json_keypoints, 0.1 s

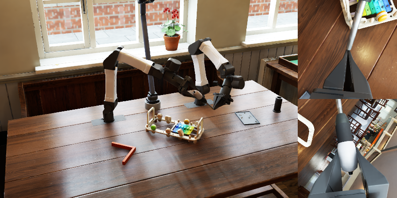R 347 121 220, 73 59 -34, -22 68 71, 34. L 328 242 112, 37 -53 -76, -91 -36 -20, 2. Camera 1708 -642 952, -84 30 -44, 34 94 -1
{"right": {"points": [258.8, 50.6, 260.8, 352.5, 103.1, 200.9, 340.9, 139.6, 238.9]}, "left": {"points": [283.1, 305.6, 203.6, 317.8, 238.3, 109.9, 337.5, 246.1, 114.1]}}

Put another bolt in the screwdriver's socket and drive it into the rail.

{"right": {"points": [257.6, 57.7, 268.7, 349.5, 106.2, 204.8, 344.6, 136.7, 236.1]}, "left": {"points": [270.7, 300.3, 200.9, 318.2, 237.6, 109.8, 335.5, 246.1, 115.2]}}
